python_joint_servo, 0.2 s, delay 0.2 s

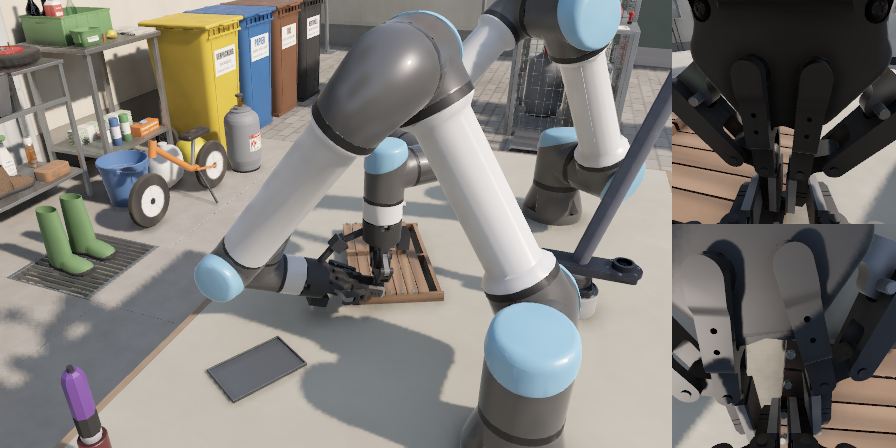R joints 49 29 100 130 91 19, 362 132 812, 3 0 -100, 51 -86 1, 4. L joints 0 31 112 77 55 15, 378 144 807, -75 -58 -34, -61 79 0, 32. Camera 72 1046 1454, 34 -82 -47, -93 -38 -2
right.servo_j([0.863, 0.503, 1.747, 2.274, 1.588, 0.333])
right.gripper.move(0.004)
left.servo_j([0.007, 0.536, 1.948, 1.339, 0.953, 0.256])
left.gripper.move(0.032)

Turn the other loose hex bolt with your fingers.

right.servo_j([0.865, 0.528, 1.761, 2.297, 1.584, 0.334])
right.gripper.move(0.000)
left.servo_j([0.008, 0.536, 1.950, 1.344, 0.949, 0.260])
left.gripper.move(0.000)
